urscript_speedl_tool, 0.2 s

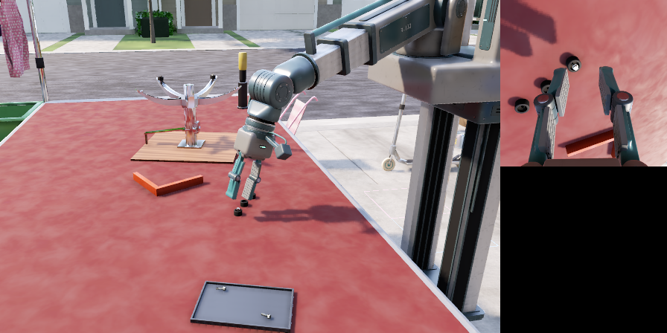R -20 399 879, -28 95 -16, -74 -32 -59, 32. Base. Camera 456, 0 36 93, 100 0 0

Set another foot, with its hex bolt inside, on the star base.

speedl(in_tool([-0.002, 0.006, 0.004, 0.01, 0.35, 1.26]), a=5)
rq_move(169)
set_base([0.000, 0.000, 0.00])
